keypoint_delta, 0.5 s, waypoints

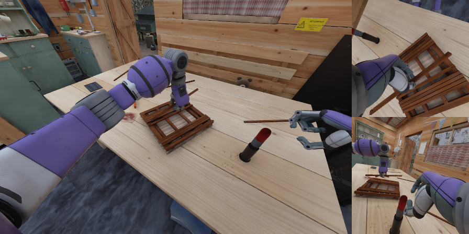R 346 275 218, -47 83 31, -19 -43 88, 13, tips 17 27 106, 18 67 108, 6 44 74, -10 40 66. L -8 359 465, -26 81 53, -53 -58 62, 7, tips 16 -37 124, 23 -59 125, 6 -58 124, -10 -43 55. Base. Head 12 44. Camera 504, 0 69 72, 100 0 0

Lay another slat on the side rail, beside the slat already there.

R501500501498498504500502496t500500500i500500500m500500500r500500500 L501567514474488498462484506t501491497i499505499m500505498r500500500 B499500500
